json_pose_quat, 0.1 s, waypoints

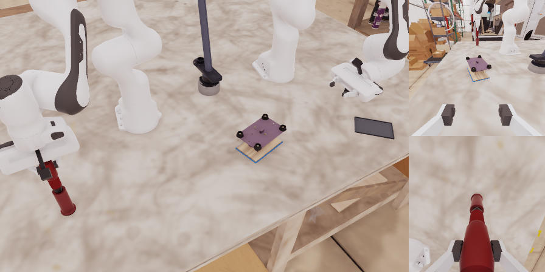R 348 -723 975, 0 0 -100, 0 -100 0, 37. L 436 321 930, -8 -98 -18, -100 8 0, 60. Camera 1108 -634 1705, -63 34 -70, 48 88 0
{"right": {"position": [0.348, -0.723, 0.975], "rotation": [0.001, 1.000, 0.000, 0.000], "gripper": 0.037}, "left": {"position": [0.436, 0.321, 0.930], "rotation": [0.470, 0.521, -0.564, 0.435], "gripper": 0.060}}

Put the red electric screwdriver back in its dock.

{"right": {"position": [0.349, -0.723, 0.966], "rotation": [-0.002, 1.000, -0.005, 0.005], "gripper": 0.027}, "left": {"rotation": [0.469, 0.520, -0.565, 0.436]}}
